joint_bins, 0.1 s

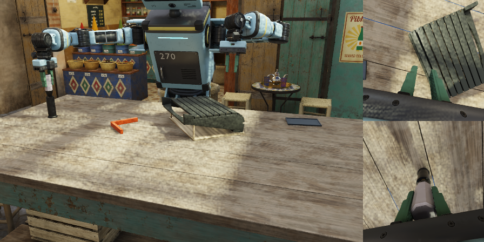R joints 115 53 -82 57 86 -94 100, 596 -509 171, 0 0 -100, -99 10 0, 33. L joints 128 72 -87 115 88 -90 43, 486 371 255, 26 0 -96, 1 -100 0, 26. Torso joints 397. Base. Camera 1925 568 498, -91 -27 -32, -28 96 -1

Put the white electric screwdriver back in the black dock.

127 127 128 126 128 129 127 0 128 128 128 128 128 128 128 60 128 128 128 128
